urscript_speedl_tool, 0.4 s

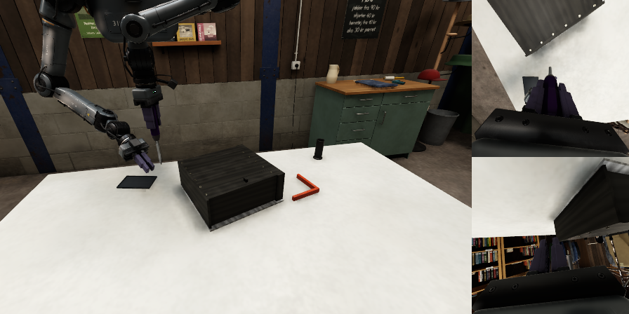R -336 428 747, 66 53 -53, 62 0 78, 11. L -287 256 751, 0 100 -1, -22 0 -98, 27. Base. Camera 581, -1 46 89, 100 2 0

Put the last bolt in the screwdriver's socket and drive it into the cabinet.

speedl(in_tool([0.020, -0.111, -0.142, -0.05, 0.34, -0.42]), a=5) # right
rq_move(226) # right
speedl(in_tool([0.142, -0.159, -0.002, 0.00, 0.00, 0.00]), a=5) # left
rq_move(255) # left
set_base([0.000, 0.000, 0.000])
